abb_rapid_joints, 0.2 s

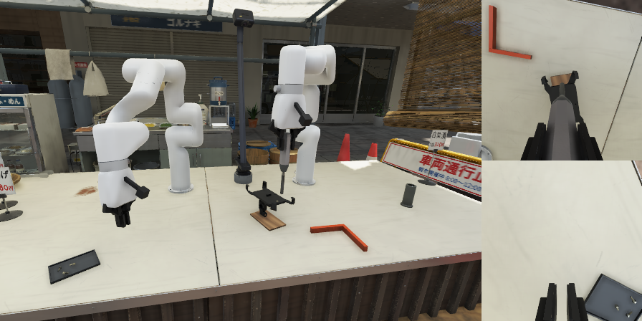R joints -11 7 -9 132 13 35 -90, 513 -473 110, 15 7 -99, 86 -51 9, 10. L joints 46 8 -13 91 2 81 43, 490 39 326, 0 -1 -100, 17 -98 1, 30. Camera 1206 -245 491, -94 18 -29, 18 98 2
T_ROB_R: MoveAbsJ [-10.7,7.0,-8.9,131.9,13.3,35.3,-89.6], vmax, fine, tool0;
T_ROB_R: g_MoveTo 9.8;
T_ROB_L: MoveAbsJ [45.5,8.1,-12.6,91.3,1.9,80.6,42.7], vmax, fine, tool0;
T_ROB_L: g_MoveTo 30.1;

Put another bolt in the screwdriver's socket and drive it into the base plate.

T_ROB_R: MoveAbsJ [-13.7,14.3,-10.2,122.7,12.2,39.6,-96.4], vmax, fine, tool0;
T_ROB_R: g_MoveTo 9.9;
T_ROB_L: MoveAbsJ [45.5,8.1,-12.6,91.1,1.9,80.8,42.6], vmax, fine, tool0;
T_ROB_L: g_MoveTo 0.0;
